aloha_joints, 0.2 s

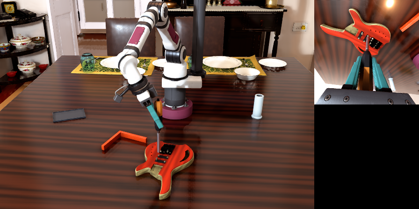R joints 19 39 82 -3 87 -154, 422 -52 927, -8 42 -90, -98 -18 0, 27. Camera 1430 4 1467, -90 -6 -42, -6 100 -1
[0.336, 0.675, 1.437, -0.048, 1.523, -2.693, 0.34]

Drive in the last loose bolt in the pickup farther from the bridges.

[0.334, 0.703, 1.378, -0.065, 1.559, -2.693, 0.22]
